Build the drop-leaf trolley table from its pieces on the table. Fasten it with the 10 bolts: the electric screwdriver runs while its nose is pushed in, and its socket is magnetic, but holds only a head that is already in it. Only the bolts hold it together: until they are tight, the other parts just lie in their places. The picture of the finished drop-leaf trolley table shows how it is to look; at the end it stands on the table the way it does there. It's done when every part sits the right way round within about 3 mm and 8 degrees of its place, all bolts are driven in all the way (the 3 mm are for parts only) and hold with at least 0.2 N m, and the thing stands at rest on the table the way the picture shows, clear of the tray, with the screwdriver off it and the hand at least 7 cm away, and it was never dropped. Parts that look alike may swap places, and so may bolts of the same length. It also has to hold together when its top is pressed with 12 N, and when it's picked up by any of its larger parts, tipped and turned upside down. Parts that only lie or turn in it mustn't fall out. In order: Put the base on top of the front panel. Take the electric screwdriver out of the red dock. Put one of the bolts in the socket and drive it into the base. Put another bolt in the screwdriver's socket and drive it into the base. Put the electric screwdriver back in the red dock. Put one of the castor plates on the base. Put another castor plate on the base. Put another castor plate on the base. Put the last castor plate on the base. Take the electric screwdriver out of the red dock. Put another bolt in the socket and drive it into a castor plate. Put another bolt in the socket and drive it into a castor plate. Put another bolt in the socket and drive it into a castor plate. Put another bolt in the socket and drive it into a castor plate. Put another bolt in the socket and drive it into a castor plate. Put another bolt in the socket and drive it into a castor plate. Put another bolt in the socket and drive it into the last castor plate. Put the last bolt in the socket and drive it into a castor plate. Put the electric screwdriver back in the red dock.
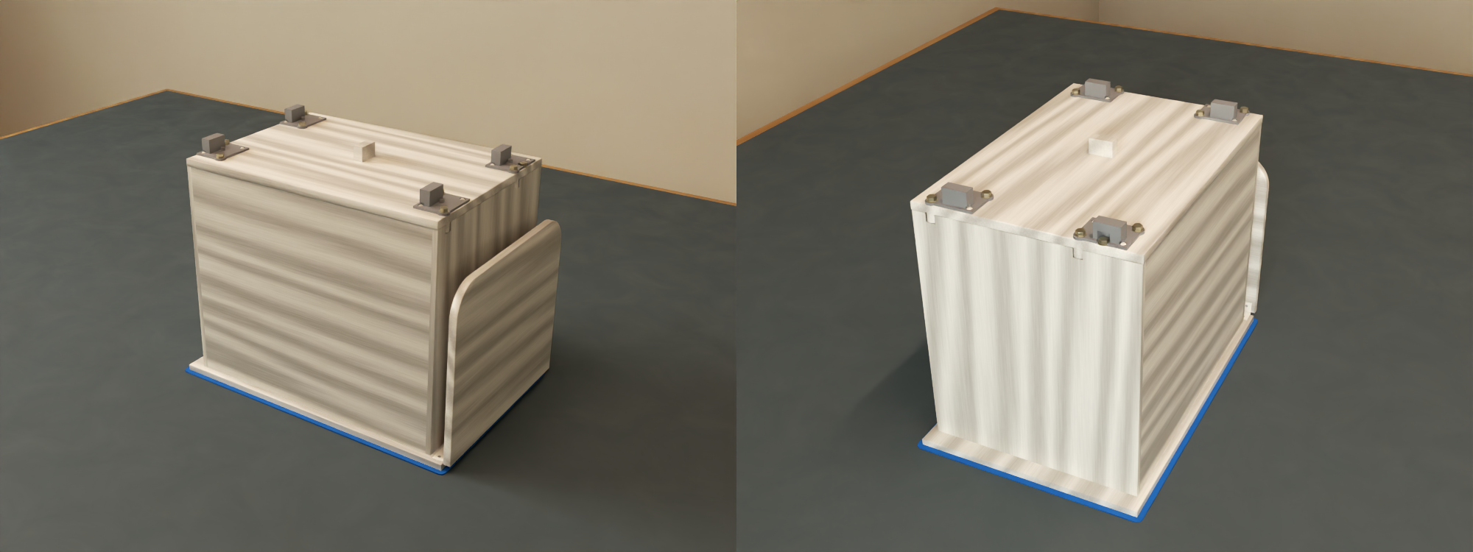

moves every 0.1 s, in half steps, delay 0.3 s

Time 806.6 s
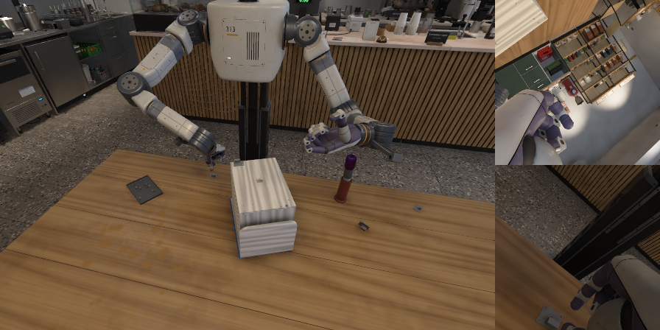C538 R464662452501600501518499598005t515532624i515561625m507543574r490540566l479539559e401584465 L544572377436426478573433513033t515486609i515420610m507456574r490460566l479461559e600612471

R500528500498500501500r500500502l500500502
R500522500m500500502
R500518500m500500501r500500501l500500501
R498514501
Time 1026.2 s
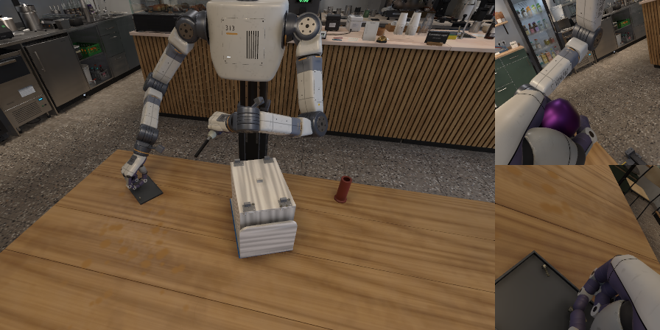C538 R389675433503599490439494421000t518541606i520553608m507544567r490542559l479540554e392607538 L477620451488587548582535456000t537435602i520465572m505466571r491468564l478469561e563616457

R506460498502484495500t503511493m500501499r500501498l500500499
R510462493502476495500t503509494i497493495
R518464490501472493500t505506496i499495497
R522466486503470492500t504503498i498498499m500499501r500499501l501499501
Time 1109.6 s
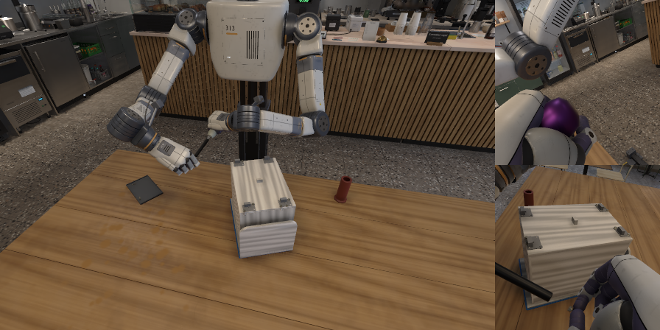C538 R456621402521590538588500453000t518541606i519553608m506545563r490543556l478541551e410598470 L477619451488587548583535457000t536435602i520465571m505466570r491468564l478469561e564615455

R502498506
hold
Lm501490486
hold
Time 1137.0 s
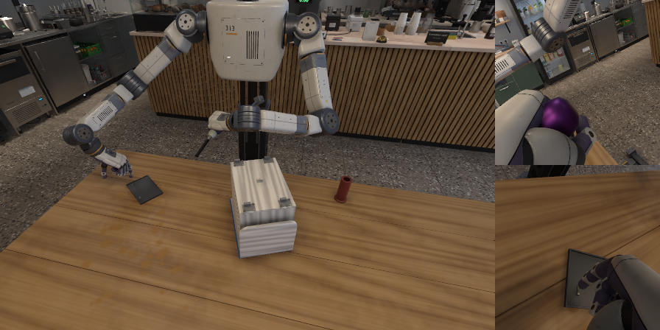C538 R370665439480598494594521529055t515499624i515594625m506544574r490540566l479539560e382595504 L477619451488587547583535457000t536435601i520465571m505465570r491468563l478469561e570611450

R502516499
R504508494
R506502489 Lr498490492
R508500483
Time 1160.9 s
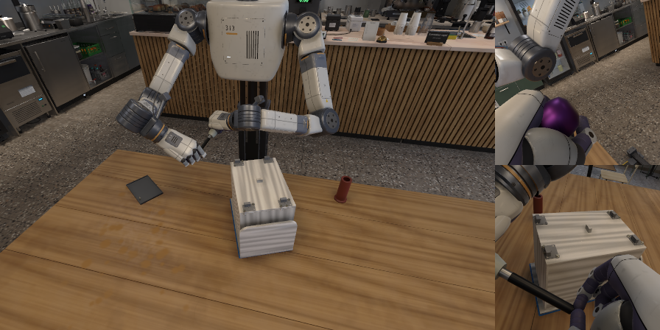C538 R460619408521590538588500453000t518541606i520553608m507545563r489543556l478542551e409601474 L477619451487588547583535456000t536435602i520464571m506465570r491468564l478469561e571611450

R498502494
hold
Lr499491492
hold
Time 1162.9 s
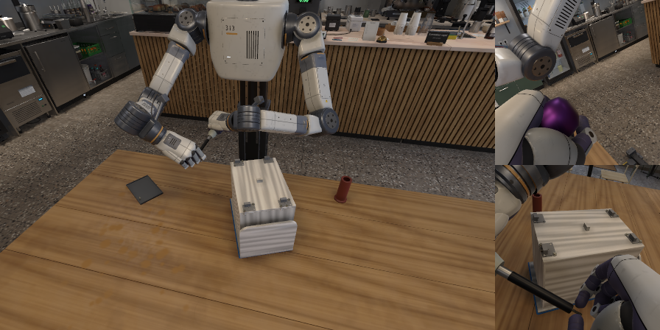C538 R459620407521590539588500453002t518534606i519560608m506543570r490541561l478540556e409600473 L477619451488587547583535457000t536435601i520465571m506465570r491468563l478469561e570610450

Rr500500502l501500502 L505496511
Rr500500502 L513492525r499490492
R497498493r500500502 L517488525504498500500
R491494484 L516482513511494500500l500489487
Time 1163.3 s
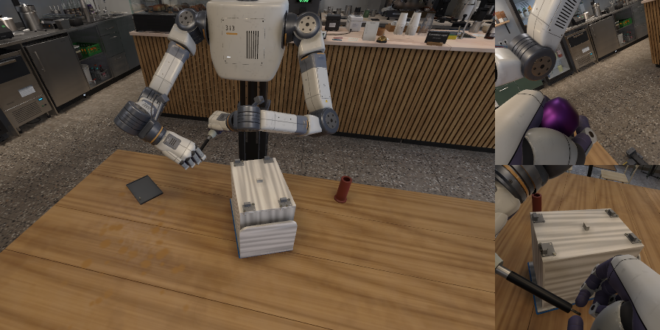C538 R459620406521590539588500453003t518534606i519560608m506543574r490541563l478539558e409600473 L477619451488587547583535457000t536435601i520465571m506465570r491468563l478469561e570611450

R490490481497500499500r500499501 L517474499521490498500
R491490484495498498500 L519466490528486495500
R498488490490496498500 L521456487533484495500
R503486497488496497500 L522446486535484496500
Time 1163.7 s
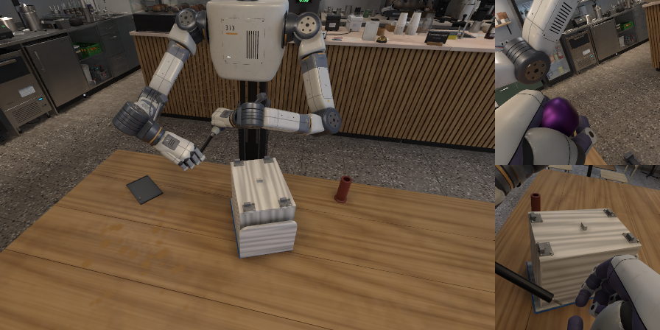C538 R458619404521590538588500453003t518534606i519560608m506543574r490541565l479540559e410599471 L480616455487585551584537461000t536435601i520464571m506465570r491468563l478469561e574611452

R510484502482494494500 L526436485537484495500
R518484506477492492500 L526434480537484495500
R527484508473492492500 L527430477537482495500
R538484512473492492500 L530432479537482495500
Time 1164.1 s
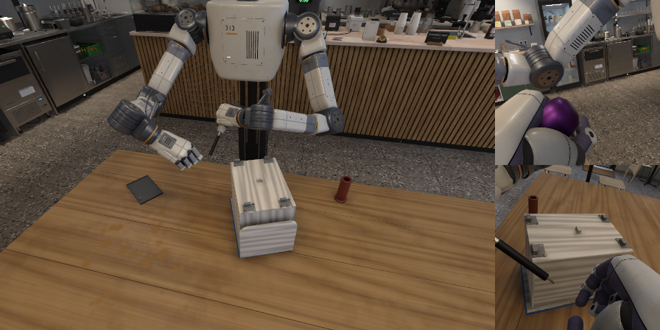C538 R458617402522592533589495455003t518534606i519560608m506543574r490540566l479540559e409599471 L484607453483571568589541480000t536435601i520464571m506465570r491468563l479469561e578611453

R552482519472492490500 L532434478536484493500m501489487
R566484528472490490500 L534436479537484495500
R571488535475492491500 L535444476537484495500l499490488
R574490536477492492500 L537452475537482495500
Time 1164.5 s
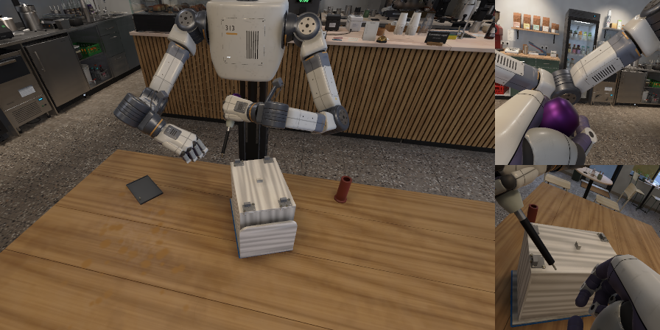C538 R464613404526595517591482463003t518534606i519560608m506543574r490540566l479540559e410603475 L490592449476552582591540502000t536435601i520464571m506465570r491468563l478469561e583609454

R570492537480494493500 L543458473537482495500
R563494536482494494500 L553466471537484495500i501493483
R555498533488496497500 L561470465537484495500
R546498526490496498500 L566472461536484493500
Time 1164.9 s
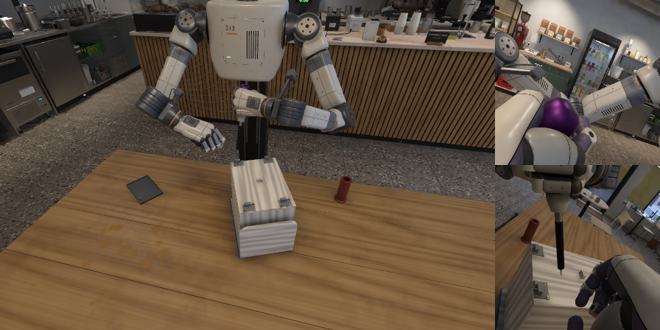C538 R478611410530595501592471472003t518534606i519561608m506543574r490540566l479540559e414609481 L497580444467530589591534523000t536435601i520465571m505465570r491468563l478469561e591608457

R535498520492498497500 L562476463536484493500
R524500516495498498500 L554480468534484494500
R515500511 L539488479529486496500
L521496489523490497500
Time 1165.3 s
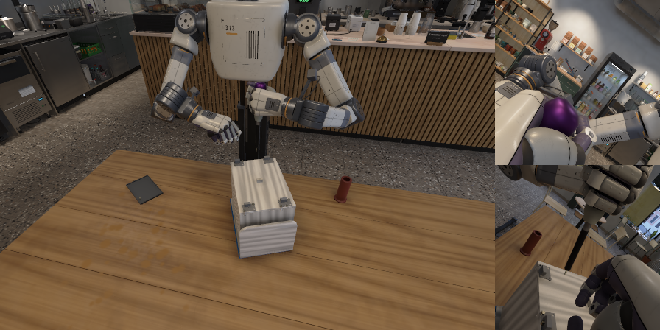C538 R489610415532594494592467478003t518534606i519561608m506543574r490540566l479540559e417612484 L509573437457508590589521541000t536435601i520464571m505465570r491468563l478469561e601605463

L509516496514494498500
L502536499
L500544500
L499542503
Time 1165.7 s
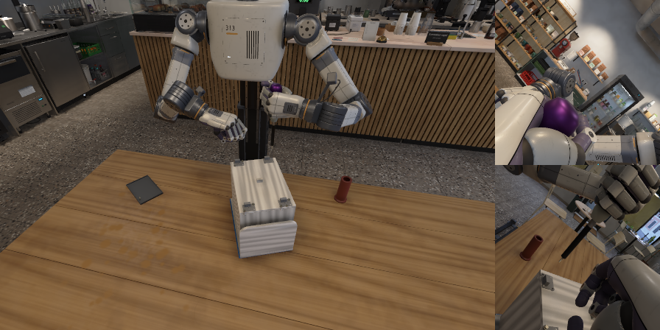C538 R492610417533594492592466479003t518534606i519561608m506543574r490540566l479540559e418613484 L515571433449492586585510552000t536435601i519464571m505465570r491468563l478469561e607604468

L501528502l500489488
hold
L500502500
hold
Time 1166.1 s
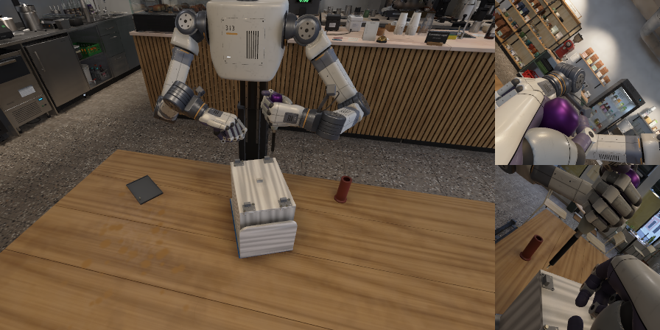C538 R492610417533594493592466479003t518534606i519561608m506543574r490540566l479540559e418613484 L515579433448490585585509552000t536435601i519464571m505465570r491468563l478469561e606606471

hold
Ll499490488
L500498500499500498500i502493483
hold
Lm501490486
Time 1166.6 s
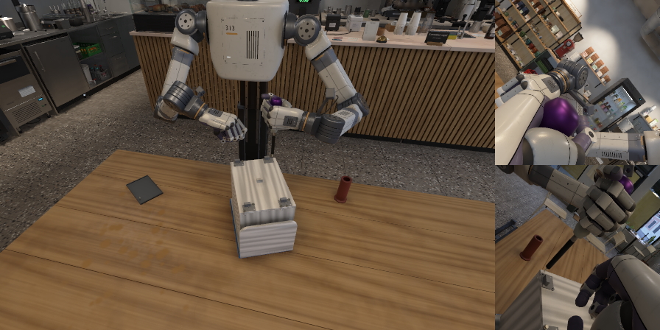C538 R492610417533594493592466479003t518534606i519561608m506543574r490540566l479540559e418613484 L515580433448490585585509552000t536435601i519464571m505465570r491468563l478469561e606606471

Ll500490488
hold
L498502501
L497506499
L497508497
L499508498
L500506500
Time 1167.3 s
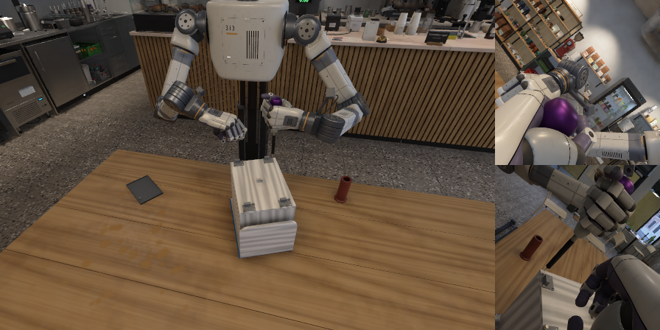C538 R492610417533594493592466479003t518534606i519561608m506543574r490540566l479540559e418613484 L515581433448490585585509552000t536435601i520464571m505465570r491468563l478469561e605606471

L504504500
L503504501
L498502501r498490492
L494502502
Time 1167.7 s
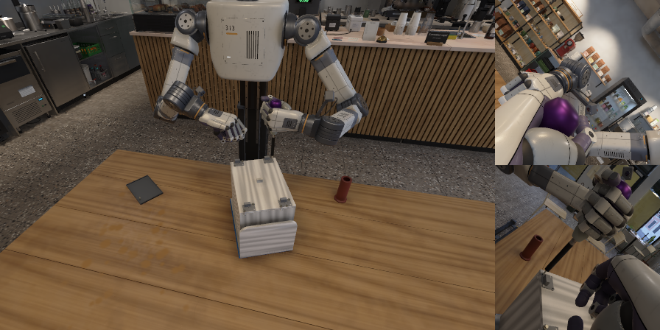C538 R492610417533594493592466479003t518534606i519561608m506543574r490540566l479540559e418613484 L515582433448490585585509552000t536435601i520464571m505465570r491468563l478469561e605607471

L494500501
L494500501
L496500500
L499500498t497495497
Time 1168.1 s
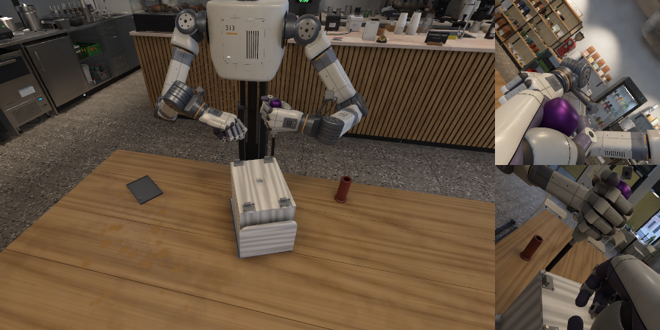C538 R492610417533594493592466479003t518534606i519561608m506543574r490540566l479540559e418613484 L515582433448491585585509552000t536435601i520464571m505465570r490468563l478469561e605607471

L506498498l500491488
L506498498
L506500499
L504500500
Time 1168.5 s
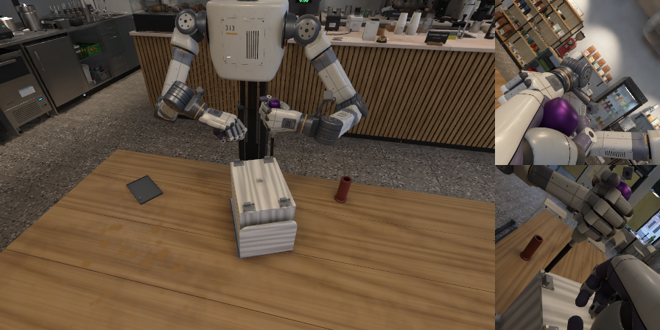C538 R492610417533594493592466479003t518534606i519561608m506543574r490540566l479540559e418613484 L514582433448491585585508552000t536435601i520464571m505465570r490468563l478469561e605607471

L503500503
L502502504r499490493
L497502503i501493482
L494500502m502489487
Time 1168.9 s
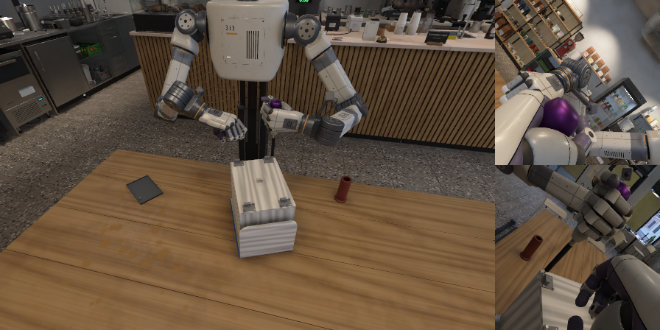C538 R492610417533594493592466479003t518534606i519561608m506543574r490540566l479540559e418613484 L515582433448490585585509552000t536434601i520464571m505465570r490468563l478469561e605607471

L493500503
L496500502
L500502500r499490492
L504502498
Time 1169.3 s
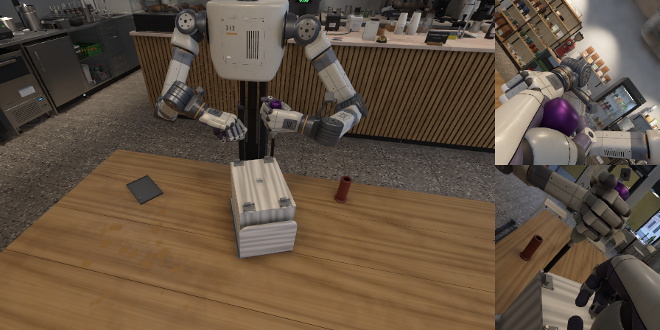C538 R492610417533594493592466479003t518534606i519561608m506543574r490540566l479540559e418613484 L515583433448490585585509552000t536434601i519464571m505465570r491468564l478469561e605607472

Li502493482
hold
hold
hold
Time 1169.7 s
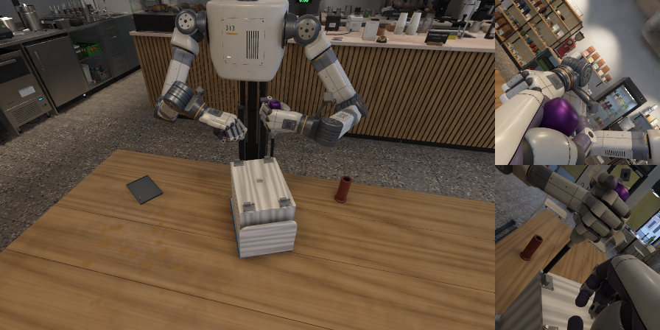C538 R492610417533594493592466479003t518534606i519561608m506543574r490540566l479540559e418613484 L515583433448490585585509552000t536434601i519464571m506465570r491468564l478469561e605607472

hold
hold
Le453540518
hold
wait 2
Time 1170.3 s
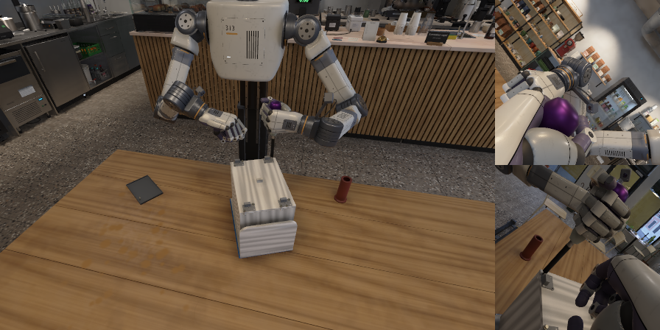C538 R492610417533594493592466479003t518534606i519561608m506543574r490540566l479540559e418613484 L515583433449490585585509552000t536434601i520464571m506465570r491468564l478469561e602610473

hold
Lm501490486
L500502500
L499506498t498495497
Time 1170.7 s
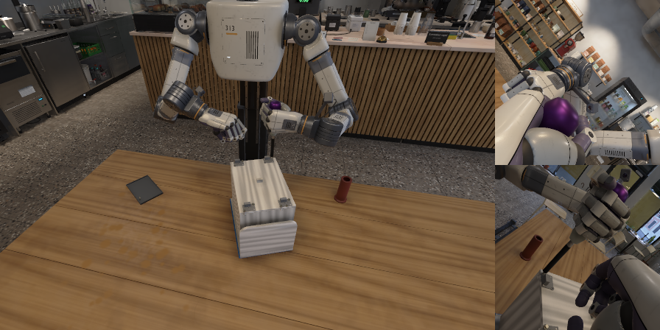C538 R492610417533594493592466479003t518534606i519561608m506543574r490540566l479540559e418613484 L515583433448490585585509552000t536434601i520464571m506465570r491468564l478469561e599612474

L500510500
L500510500
L500512500
L499508498
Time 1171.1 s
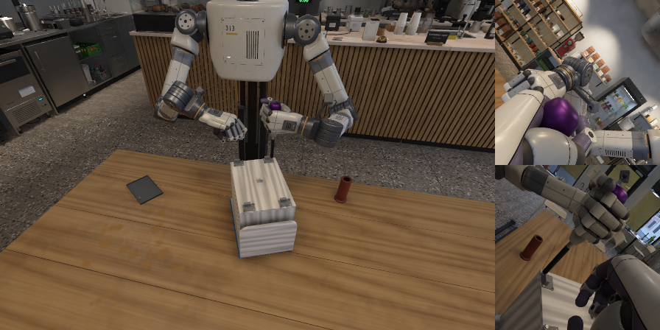C538 R492610417533594492592466479003t518534606i519561608m506543574r490540566l479540559e418613484 L515584433448490585585509552000t536434601i520464571m505465570r491468564l478469561e598613474

L499506498
L500508500
L500508500
hold
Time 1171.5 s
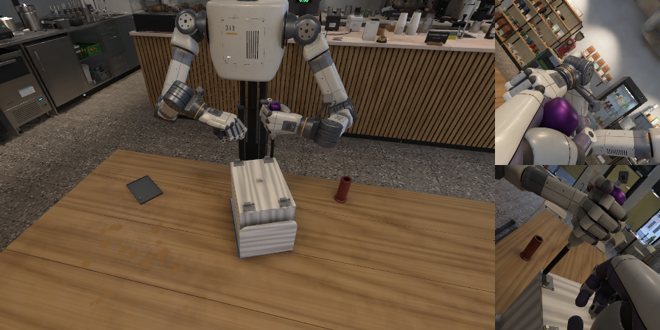C538 R492610417533594492592466479003t518534606i519561608m506543574r490540566l479540559e418613484 L515585433448491585585509552000t536434601i520464571m505465570r491468564l478469561e598613474

L499508498
hold
L499508498
Ll500491489
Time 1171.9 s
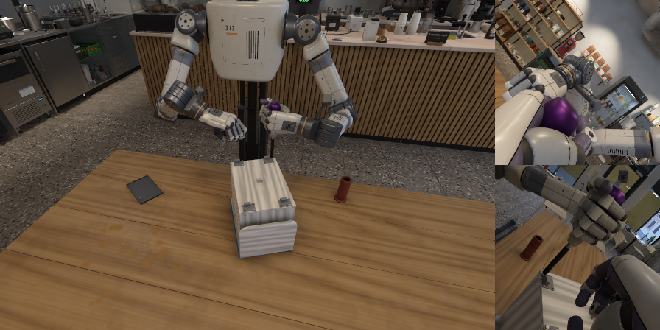C538 R492610417533594492592466479003t518534606i519561608m506543574r490540566l479540559e418613484 L515585434448492585585509552000t536434601i520464571m505465570r491468564l478469561e598613474

hold
L499508498
Lr499491492
hold
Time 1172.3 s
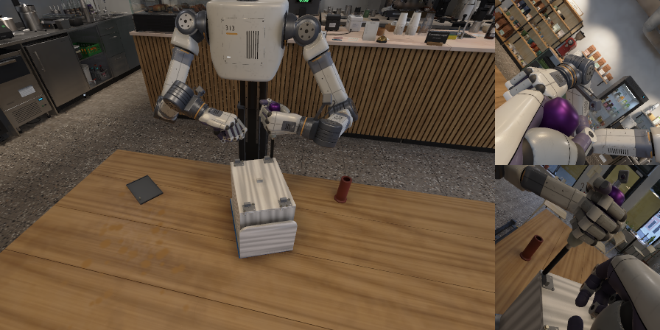C538 R492610417533594492592466479003t518534606i519561608m506543574r490540566l479540559e418613484 L514585434448492585585509552000t536434601i520464571m505465570r491468564l478469561e599613474

L501508497
hold
L501508497
hold
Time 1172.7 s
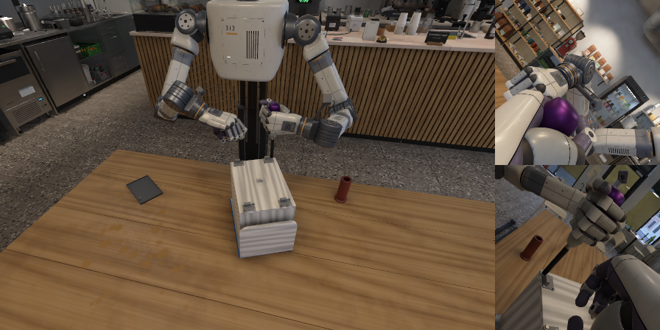C538 R492610417533594492592466479003t518534606i519561608m506543574r490540566l479540559e418613484 L514585434448492585585509552000t536434601i520464571m505465570r491468563l478469561e598613474

L499508498m501489487
hold
L499508498
L501508497
